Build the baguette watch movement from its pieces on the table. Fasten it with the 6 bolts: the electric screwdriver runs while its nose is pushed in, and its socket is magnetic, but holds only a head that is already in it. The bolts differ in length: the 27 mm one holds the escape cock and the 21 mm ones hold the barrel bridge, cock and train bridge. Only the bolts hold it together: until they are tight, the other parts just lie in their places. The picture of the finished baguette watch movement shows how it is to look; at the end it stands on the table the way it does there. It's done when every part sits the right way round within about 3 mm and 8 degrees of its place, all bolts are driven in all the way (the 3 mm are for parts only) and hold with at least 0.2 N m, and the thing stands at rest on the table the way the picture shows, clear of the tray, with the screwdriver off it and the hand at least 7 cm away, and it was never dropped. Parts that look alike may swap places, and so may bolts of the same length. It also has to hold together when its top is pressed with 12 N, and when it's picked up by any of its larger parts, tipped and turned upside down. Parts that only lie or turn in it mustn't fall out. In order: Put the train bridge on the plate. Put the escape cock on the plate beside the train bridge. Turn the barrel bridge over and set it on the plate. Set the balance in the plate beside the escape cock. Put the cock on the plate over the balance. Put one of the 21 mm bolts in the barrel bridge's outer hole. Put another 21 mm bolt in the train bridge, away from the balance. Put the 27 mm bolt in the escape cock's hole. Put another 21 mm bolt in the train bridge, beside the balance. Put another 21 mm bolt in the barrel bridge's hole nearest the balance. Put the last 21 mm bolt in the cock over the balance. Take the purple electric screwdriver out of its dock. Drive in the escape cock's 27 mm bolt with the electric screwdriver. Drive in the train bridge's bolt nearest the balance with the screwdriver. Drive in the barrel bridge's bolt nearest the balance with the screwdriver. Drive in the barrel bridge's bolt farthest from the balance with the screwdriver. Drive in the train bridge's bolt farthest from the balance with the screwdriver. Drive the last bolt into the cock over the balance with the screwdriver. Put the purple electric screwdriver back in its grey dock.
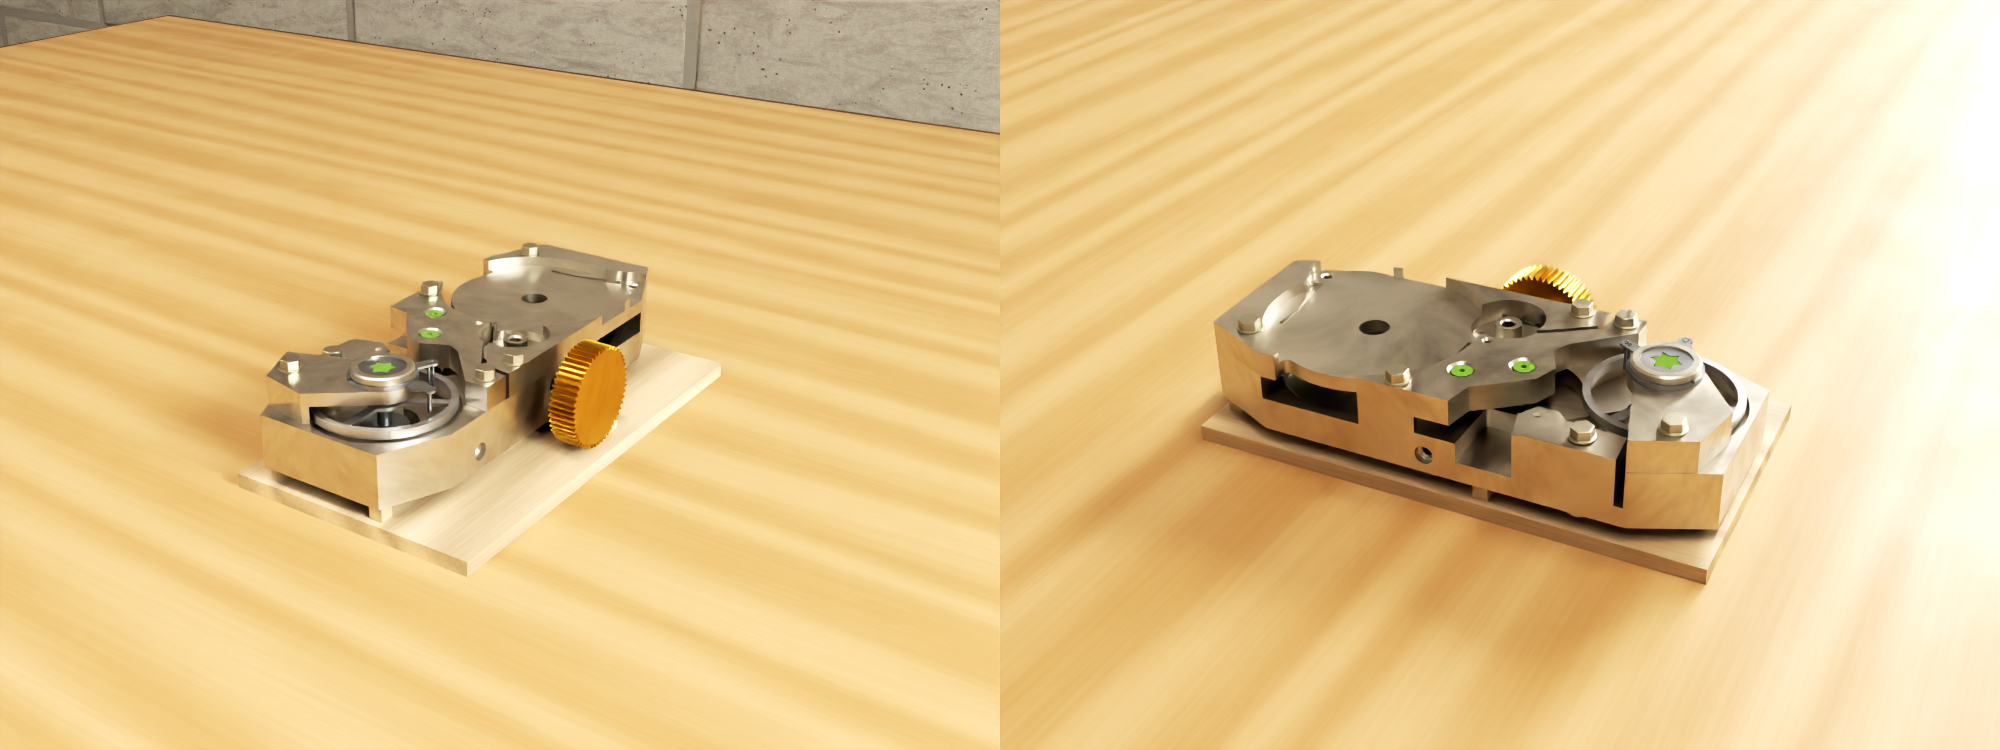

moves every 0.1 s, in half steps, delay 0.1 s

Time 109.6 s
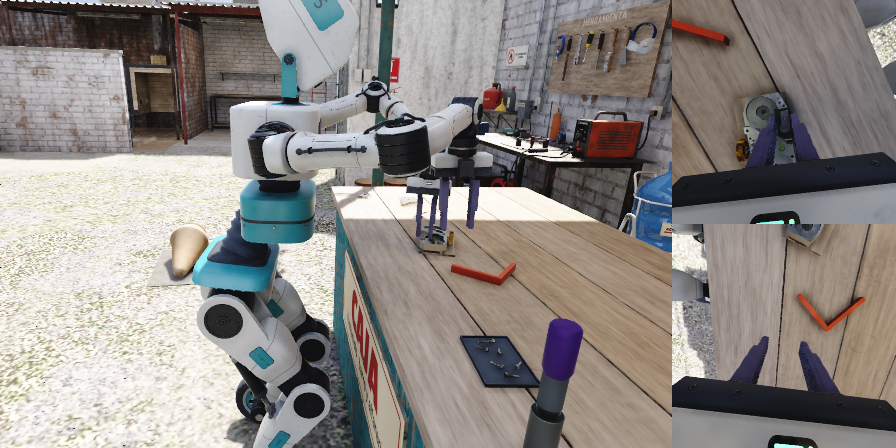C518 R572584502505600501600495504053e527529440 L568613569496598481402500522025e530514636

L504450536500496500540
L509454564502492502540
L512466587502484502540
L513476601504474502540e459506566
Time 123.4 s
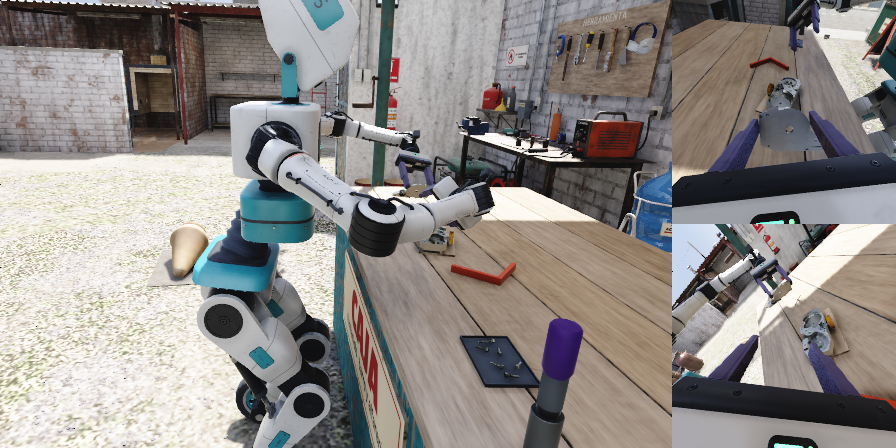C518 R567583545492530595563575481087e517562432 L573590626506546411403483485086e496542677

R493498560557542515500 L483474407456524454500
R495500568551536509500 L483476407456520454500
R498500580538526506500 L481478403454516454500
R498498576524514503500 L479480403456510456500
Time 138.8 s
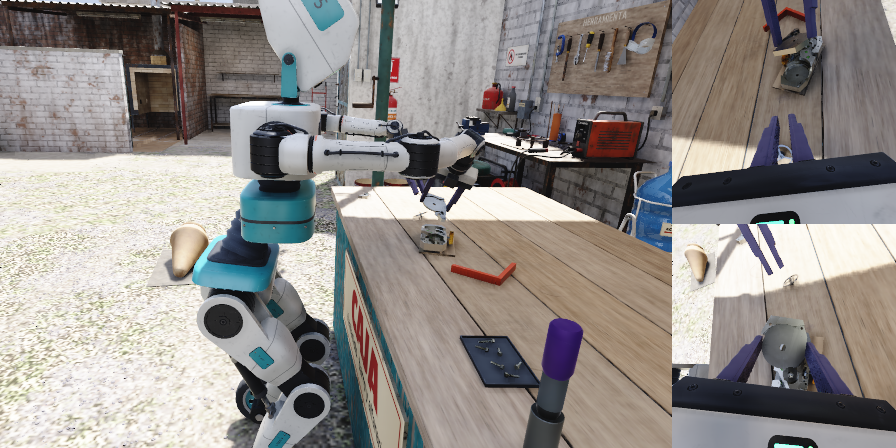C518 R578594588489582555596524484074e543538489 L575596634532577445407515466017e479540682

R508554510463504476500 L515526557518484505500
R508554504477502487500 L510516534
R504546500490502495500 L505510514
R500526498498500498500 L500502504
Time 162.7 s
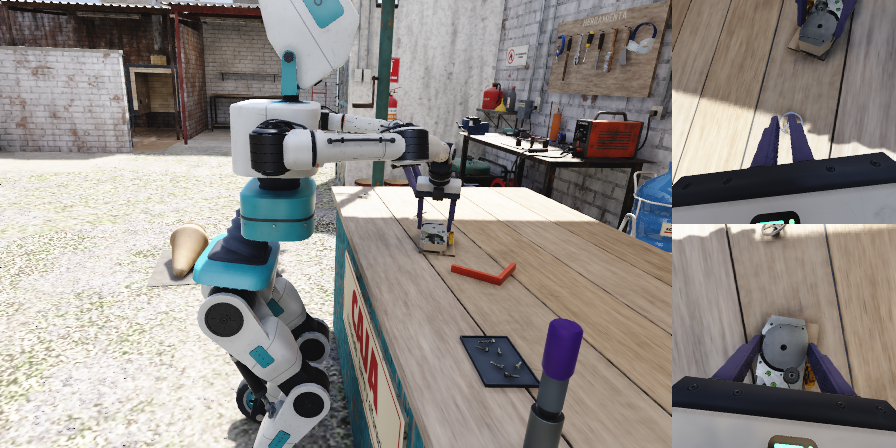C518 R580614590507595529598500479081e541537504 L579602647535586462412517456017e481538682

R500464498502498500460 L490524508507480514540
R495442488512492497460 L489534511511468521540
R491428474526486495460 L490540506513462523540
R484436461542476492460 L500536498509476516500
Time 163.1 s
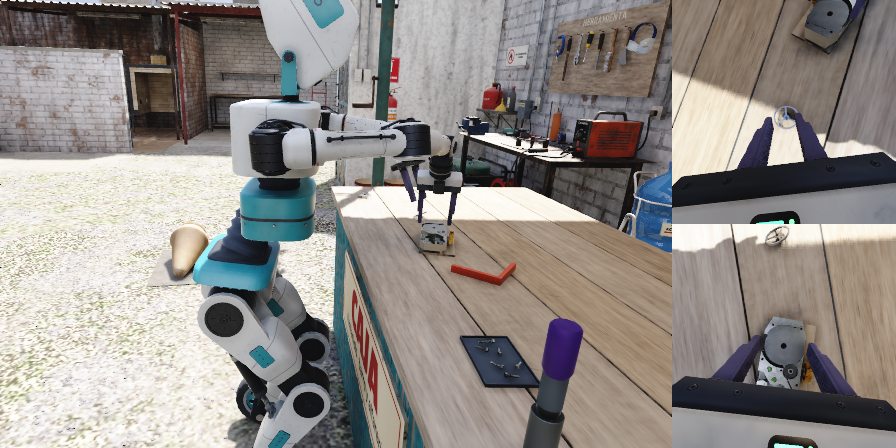C518 R580606589507594533598499482077e542533500 L577607648531591472418510444049e483538681

R478452453553468487462 L506530496504492506500
R473464445561468483500 L506516498
R471468441563470481500
R471472437563472477500 L500500500
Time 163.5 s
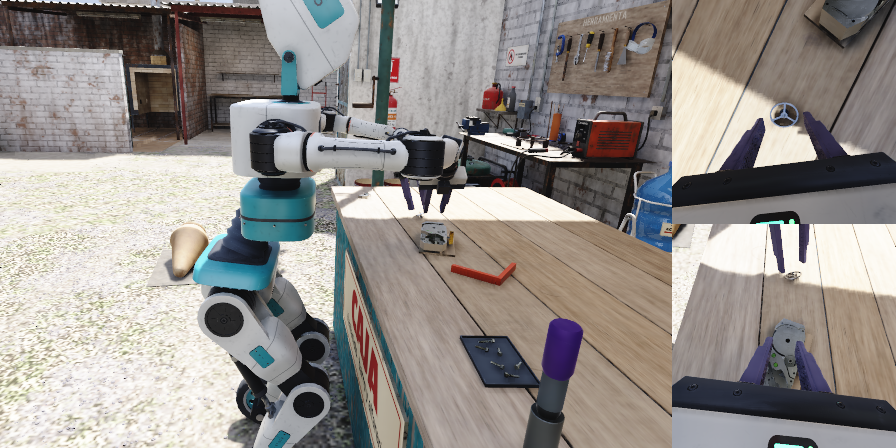C518 R575595579505575566600492501028e540539466 L578613648527594479424508436067e487539680

R473476433563474475500
R473480431563478473500
R473482433563484471500
R471484431559488471500
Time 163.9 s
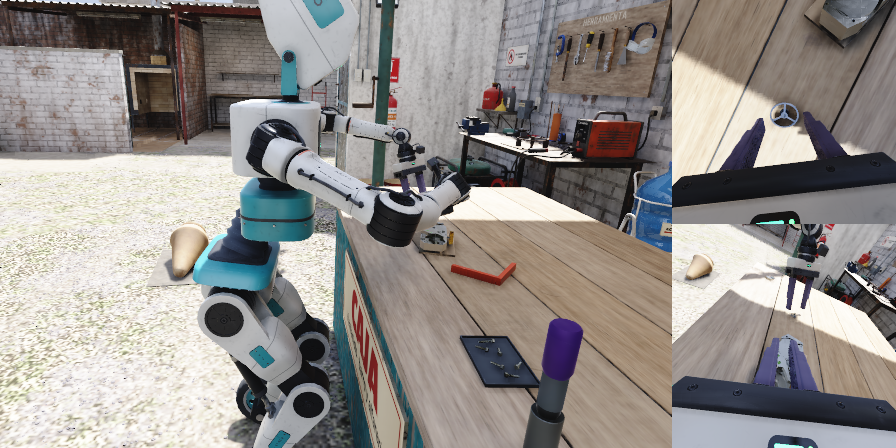C518 R569589565500537593595470511017e523565442 L578613648527594479424508436067e487539680

R470486429551492473500
R475488443535496482500
R480494461518498493500
R489498481
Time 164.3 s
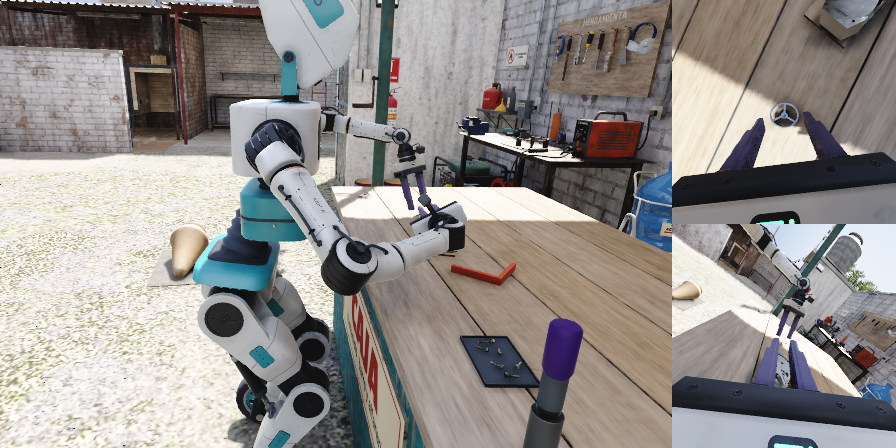C518 R563585551498502600587451503017e505583436 L578613648527594479424508436067e487539680

R498500494502500500500
hold
hold
hold
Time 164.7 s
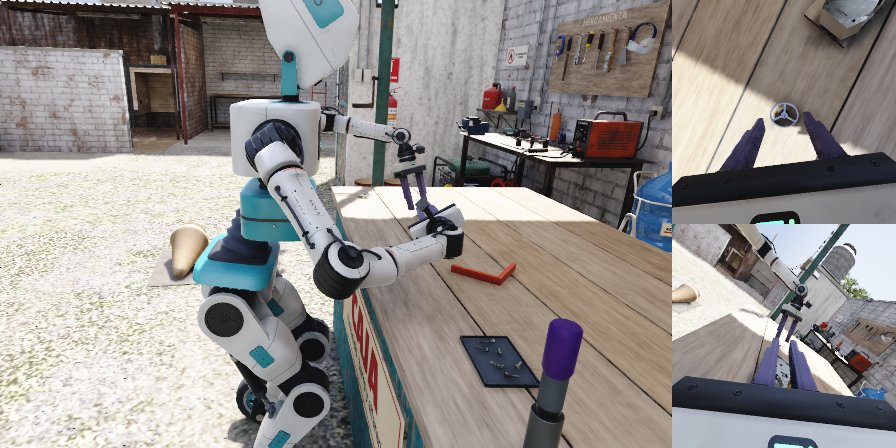C518 R561585548498500600586450501017e503583435 L578613648527594479424508436067e487539680

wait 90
L500498500500500500460
L498490500494496498460
L496482502486490499460
L494488508472478501500
L495500510460468502471
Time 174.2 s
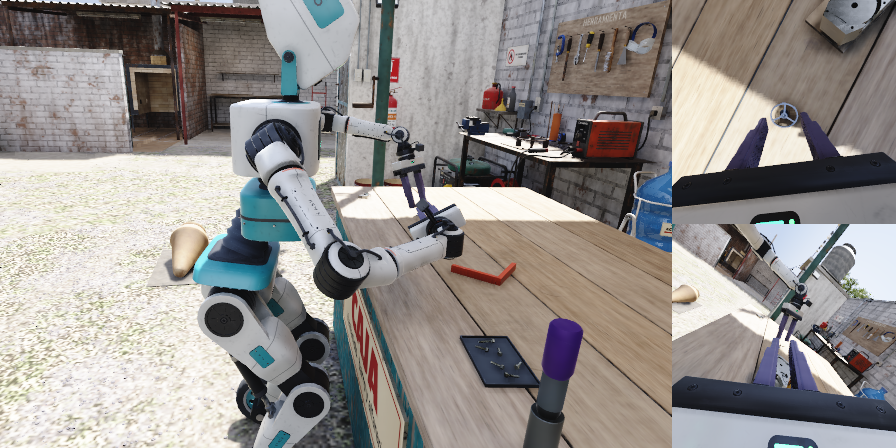C518 R561585548498500600587450501017e503583435 L577611648529593475426505433046e485539681

L502514504468474502500
L508522494486488501500
L508518492496498500500
hold
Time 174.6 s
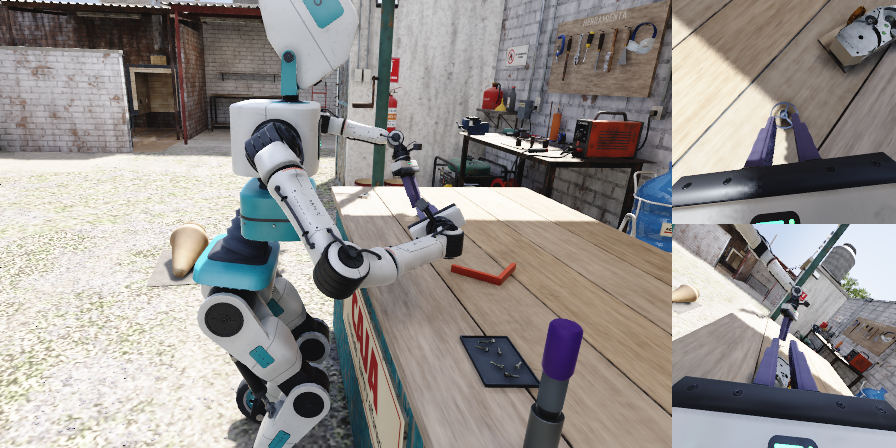C518 R561585548498500600587450501017e503583435 L578613649533586462439489422027e482540682

hold
hold
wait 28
L502504498
L506512496
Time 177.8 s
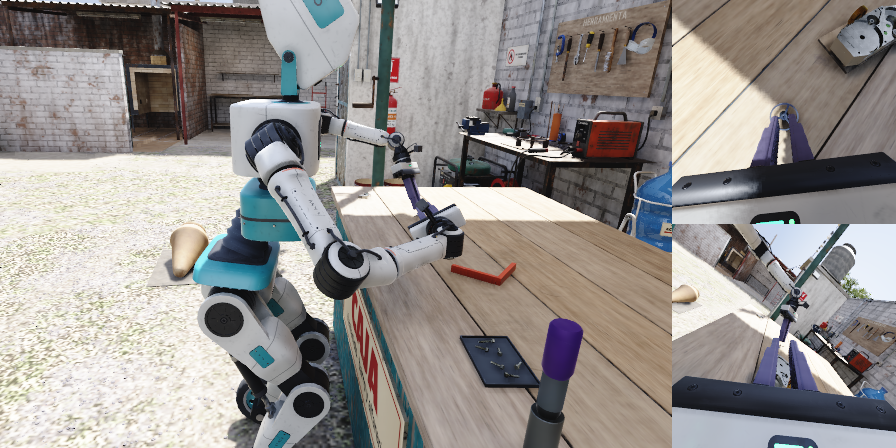C518 R561585548498500600587450501017e503583435 L578614648533586461438488422017e482541682

L506516494
L506514494
L504510496500498500500
L502508498
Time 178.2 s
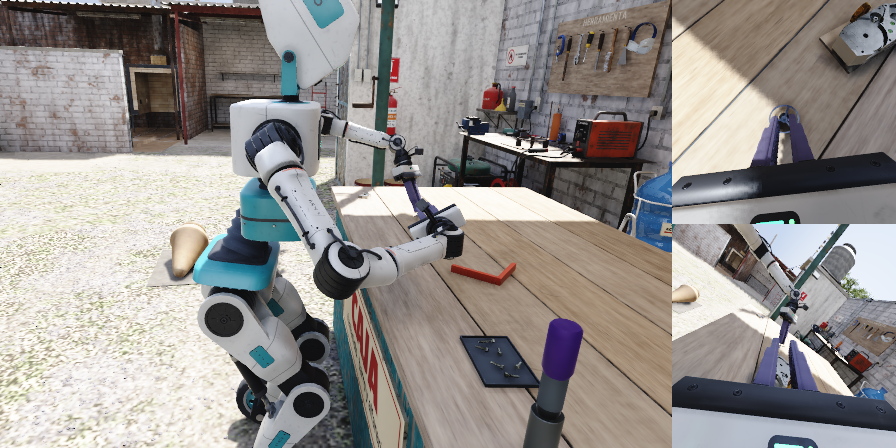C518 R561585548498500600587450501017e503583435 L579617647533586461438488422017e484541681

L500504498
L500502498
L500500498500500500483
L500500500
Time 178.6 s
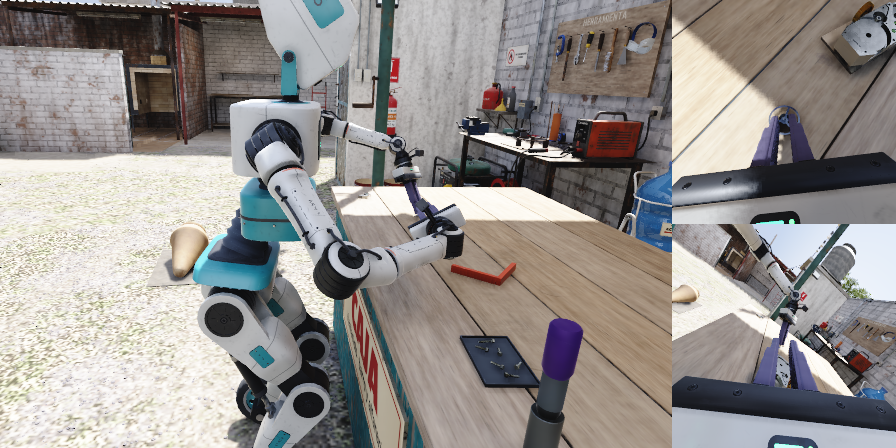C518 R561585548498500600587450501017e503583435 L579618647533586462439488422017e484542681

hold
hold
hold
hold
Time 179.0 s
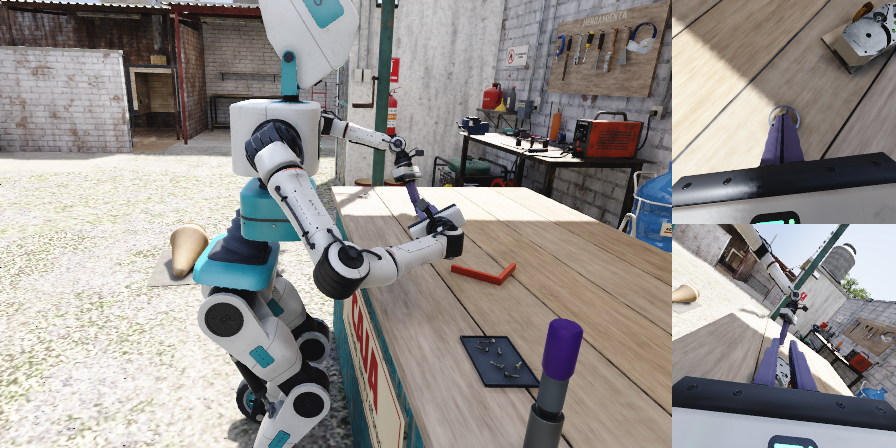C518 R561585548498500600587450501017e503583435 L579618647533586462439488422001e485542681

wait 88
L500496500
L500482500
R500502506 L500462496
R503504524500500502500 L497436484498502500500
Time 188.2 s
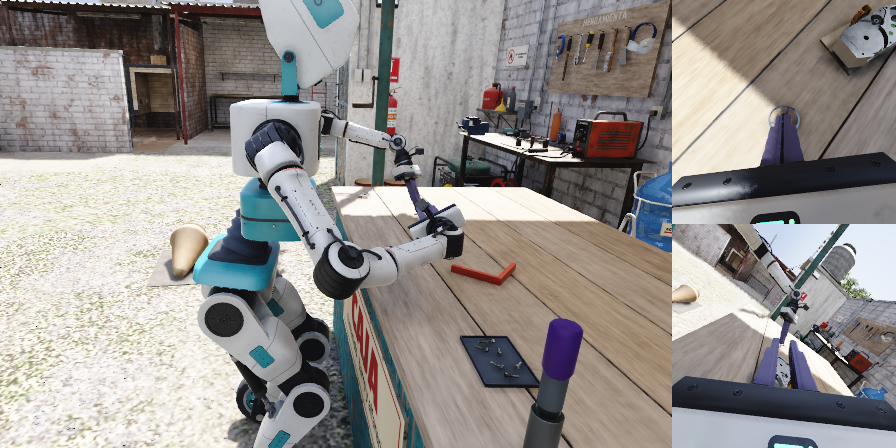C518 R561585548498500600587450501017e503583435 L579615647533586462439488422001e484541681

R504508548500500508500 L492422468496506502500
R506516572499500520500 L487424449490512502500
R506520590498500532500 L482434429484518503500
R505518600498500536500e545506556 L476440421480520503500e510488498
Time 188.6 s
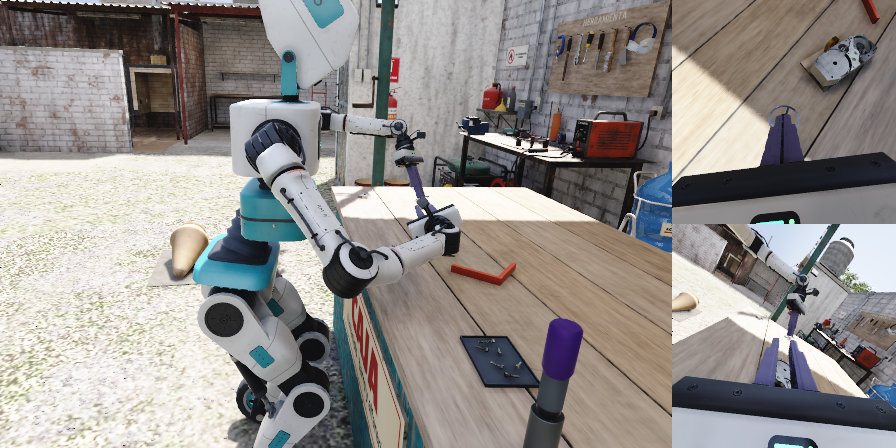C518 R562587561498499600591460502017e507586441 L577599638529584455434484426001e483539681

R505516602498500540500 L472444417478522503500
R505516602498502542500 L472448413476522503500
R503514602498502538500 L475452409476522501500
R503508598499502528500 L475454407476522501500
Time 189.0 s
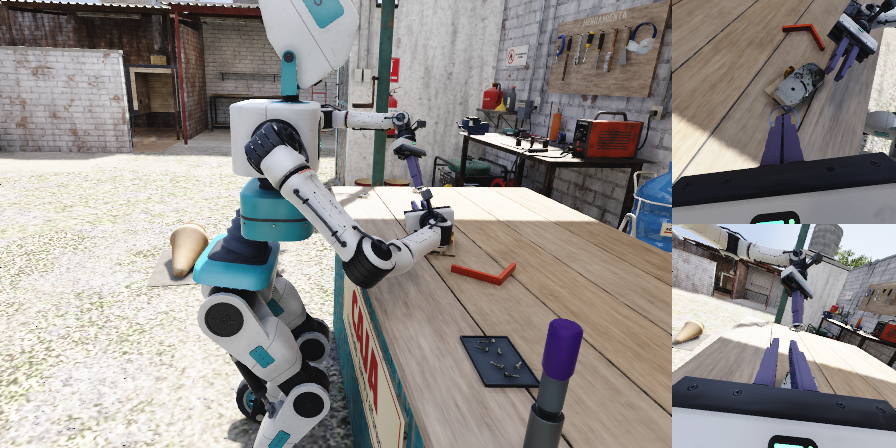C518 R563591583497500600599489502017e517588455 L571587619519576438424471441001e485537681

R502504588499502518500 L473456407476522501500
R501502566 L473460405476522501500
R500500542 L475462405476520499500e526498491
R501502518e509496512 L473464409480516499500
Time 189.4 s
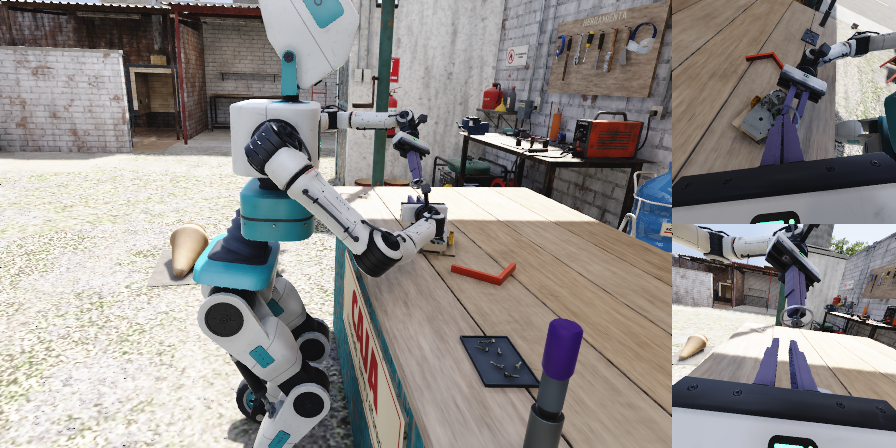C518 R563591600498500600600500502017e523588470 L566578598507564424416462461001e490538679

R498502504500500500500 L476468421486510501500e520498491
L483478441
L490484462498502500500
L495494484
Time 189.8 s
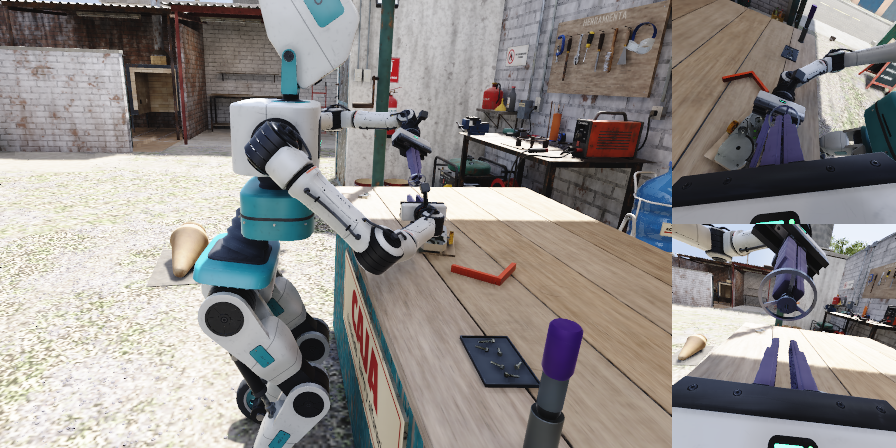C518 R563592602498500600600500502017e523587472 L561572583502558418414459469001e495537677

L500498496498500500500
hold
hold
hold
hold
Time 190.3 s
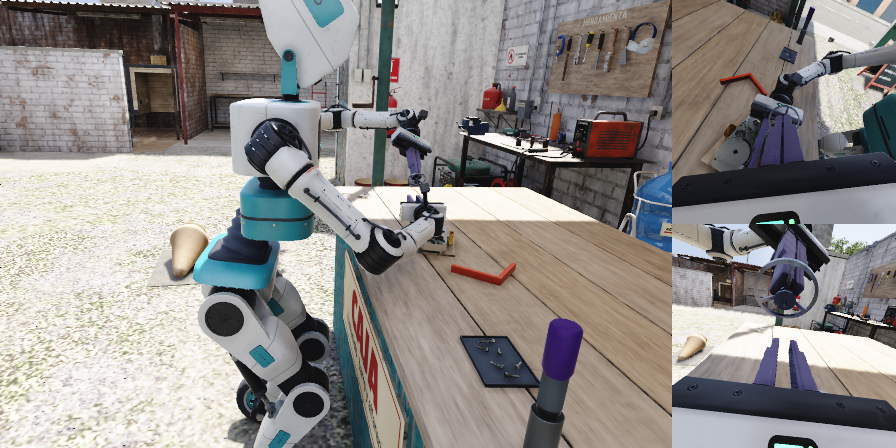C518 R563592602498500600600500502017e523587471 L561571582502557418414459470001e496537677

hold
hold
hold
hold
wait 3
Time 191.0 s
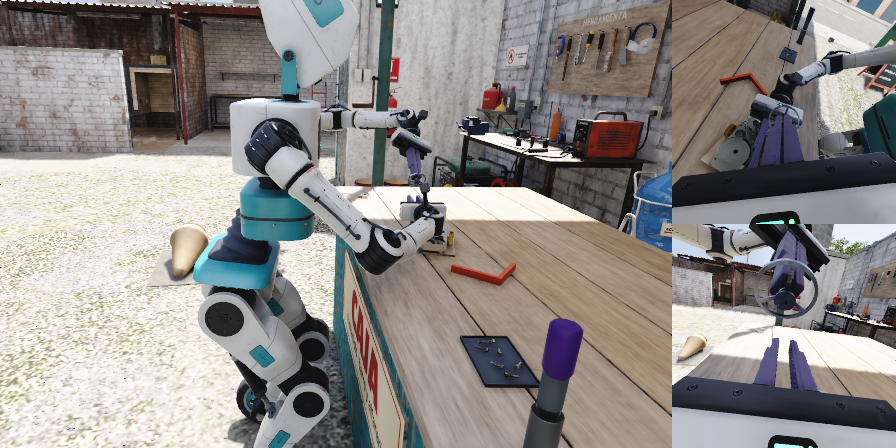C518 R563592602498500600600500502017e523587471 L561571582502557418414459470001e496537677

hold
hold
hold
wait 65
R502500494 L500496506
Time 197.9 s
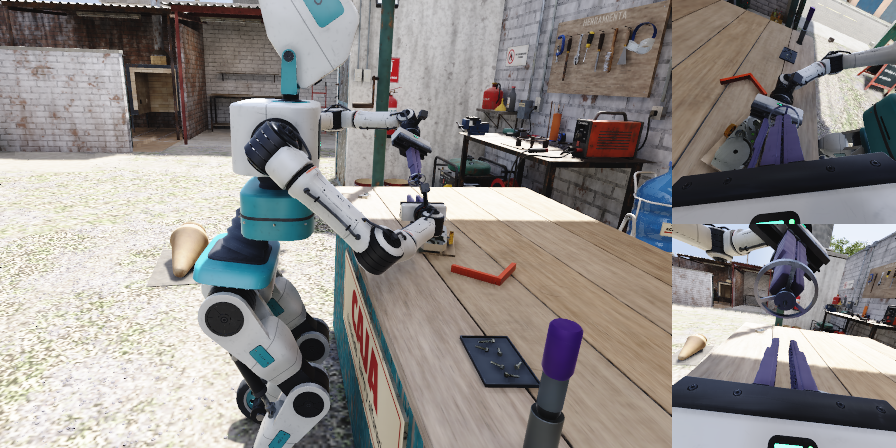C518 R563592602498500600600500502017e523587471 L561571582502557418414459470001e496537677

R501500478 L501488520502500498500
R500500456 L509490522508502498500
R501500432498500504500 L522518493526506495500
R502504414494500508500 L532546462546510492500
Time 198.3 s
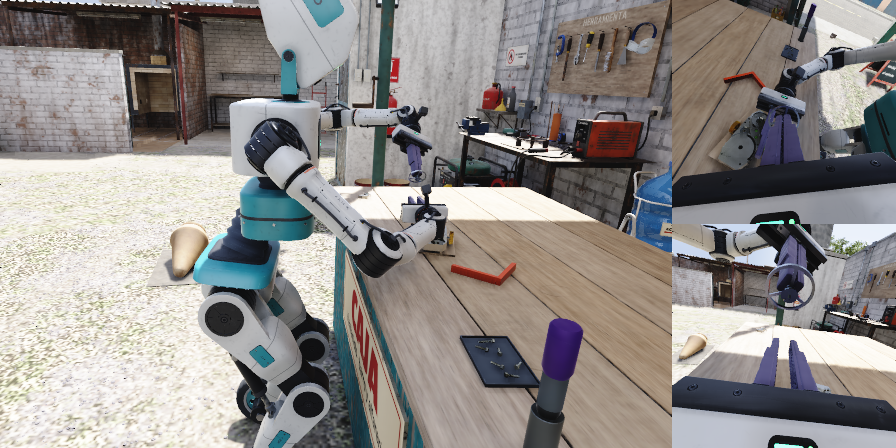C518 R563592595498500600600500502017e522587467 L562570585502561421413462469001e495536677

R499506404489500517500 L535558446558514489500e597456433
R495504402483500527500 L529562442562516489500
R497506402476502537500 L527564445564516489500
R499506400470506546500 L525568449564518491500
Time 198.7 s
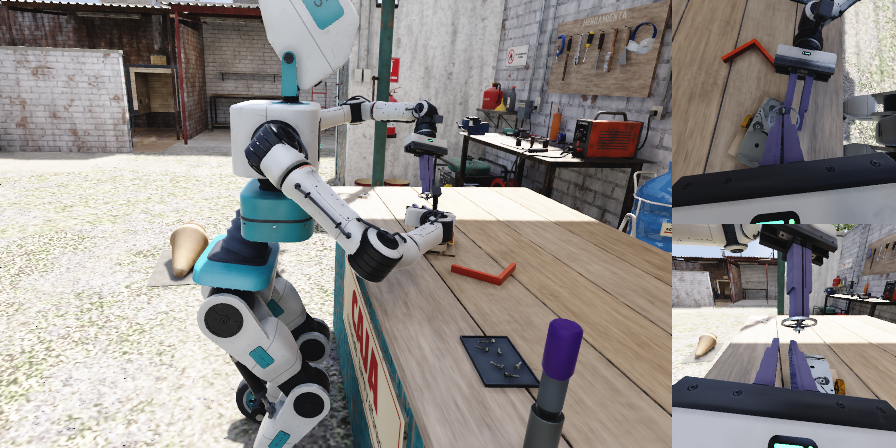C518 R563593574498510599599516500017e519581449 L569583573500588453407483467001e515528663

R499506398467510552500e492396424 L522574453562518495500
R499506396465514556500 L518576457554516497500
R501506398463518556500 L512576469536512498500
R501510400461522554500 L507570482520506499500
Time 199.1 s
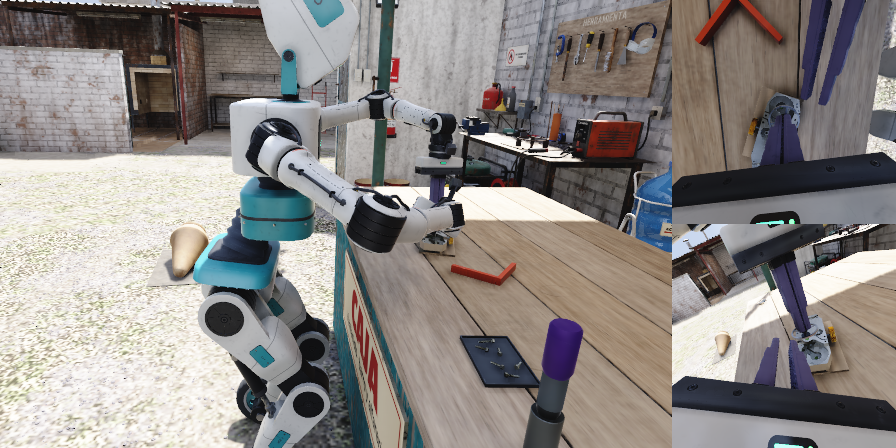C518 R563594551499535594584551482017e517560432 L574599564500600494403498476001e534521634

R499510402461526552500 L504552494
R495510402462530550500 L502530498
R495508402462532548500 L500514500
R499508400460536546500
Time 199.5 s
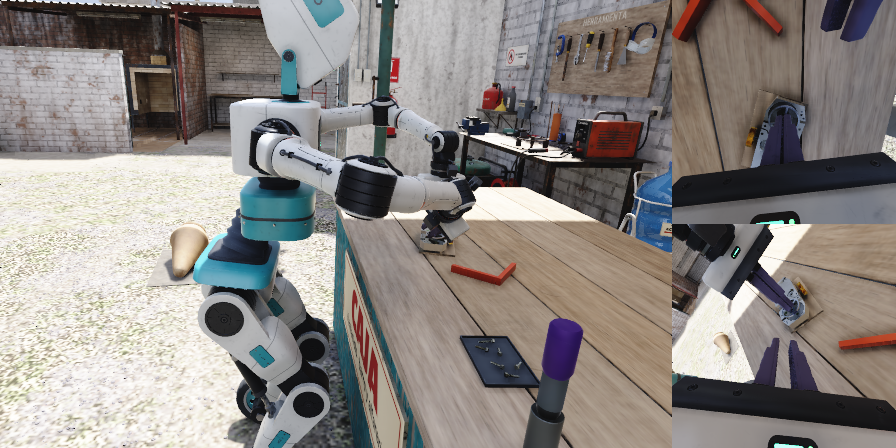C518 R563596529499559581553569450017e511543423 L575609562500600500403500477001e537526625

R501508398460540544500e477450487
R501510400462542540500 Le498496500
R499508402462546536500
R499508402462548534500
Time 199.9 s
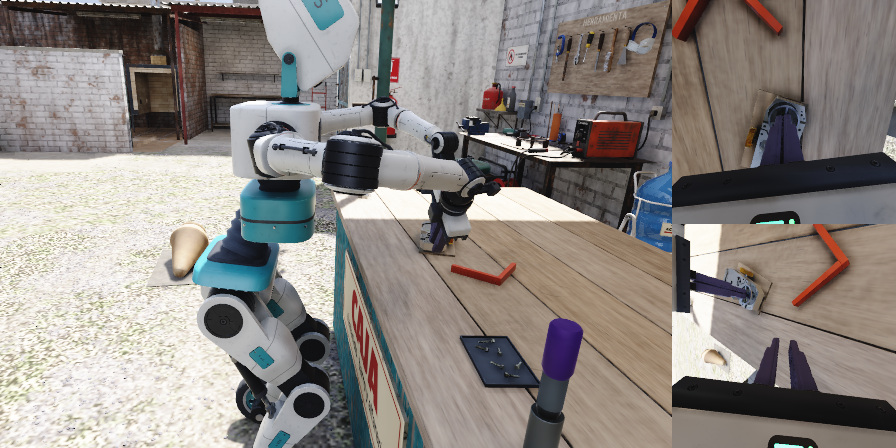C518 R563598507500579561510561421017e505533420 L575609562500600500403500477001e537526626

R501510400462550532500
R505510398461552528500
R503510396461554522500
R499508396461554518500
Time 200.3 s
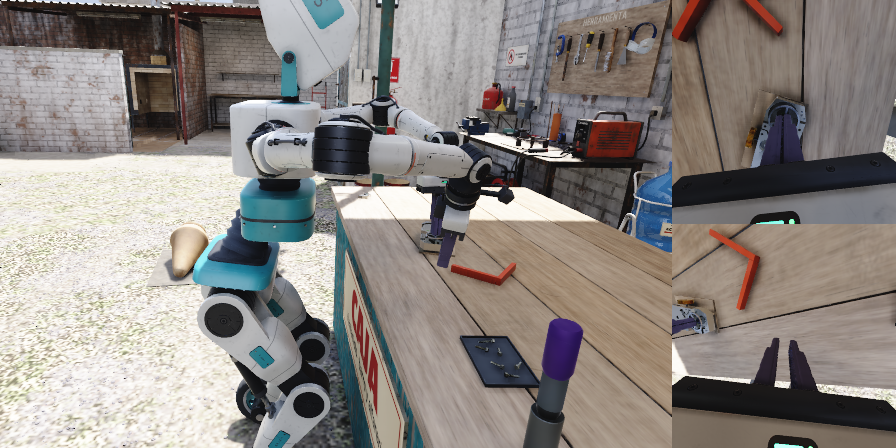C518 R563600484500593537466535413017e501528418 L575609562500600499403500477001e537525626

R497508396463554514500
R499510398465552512500
R499510398468544508500e488492495
R501508400474536503500
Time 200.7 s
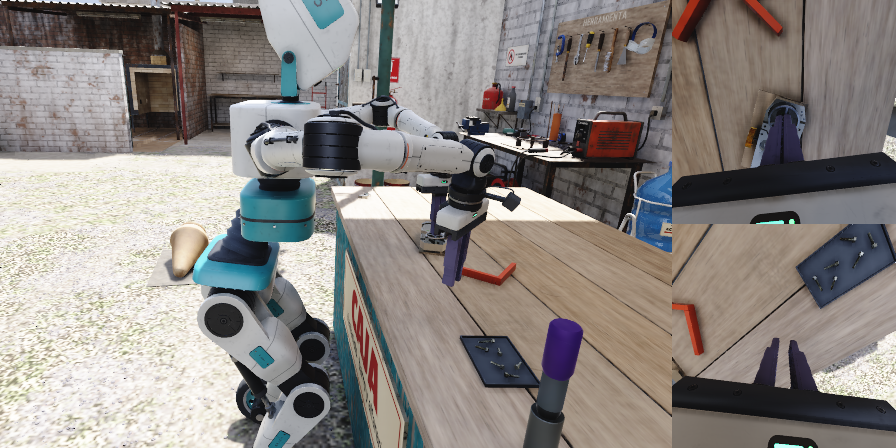C518 R562602462500599512431508428017e498526416 L575609562500600499403500477001e537525626

R501508406482524501500
R500508418488514501500
R501506440494508500500
R500504462
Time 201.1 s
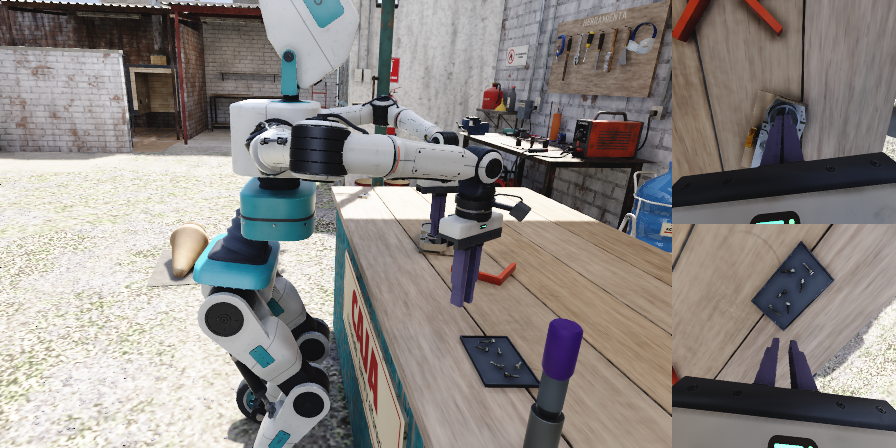C518 R562603442500600500420500441017e493527414 L575609562500600499403500477001e537525626

R501502484
R500502496
hold
R500500500
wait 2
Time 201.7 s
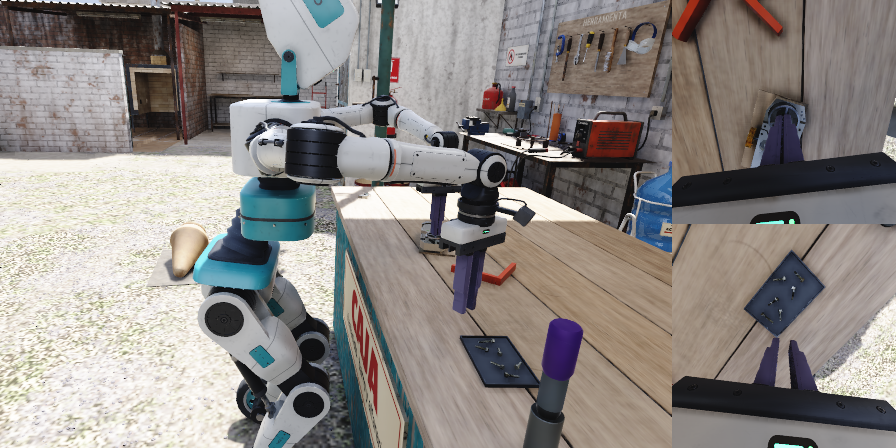C518 R562604439500600500419500441017e491528413 L575609562500600499403500477001e537525626

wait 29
L500500500500502500500
L502502500498506498500
L502506500498508498500
L502510500
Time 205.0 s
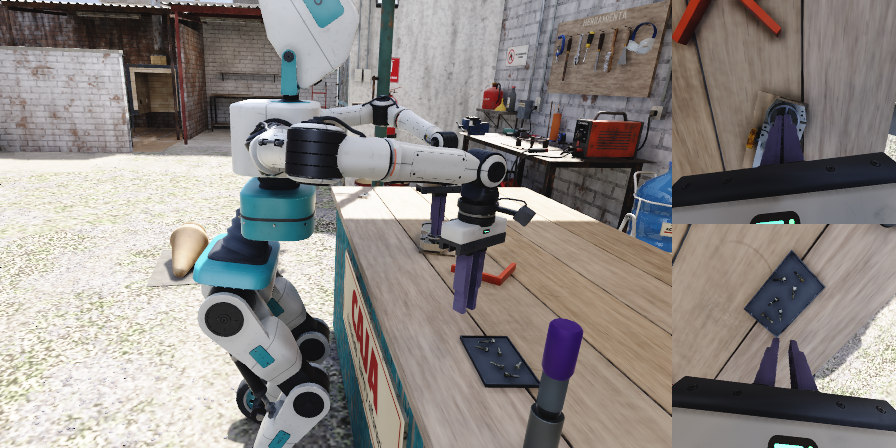C518 R562604439500600500419500441017e491528413 L575609562501600499402500480001e537525626

L502512500
L502510500
L500508500
L500506500
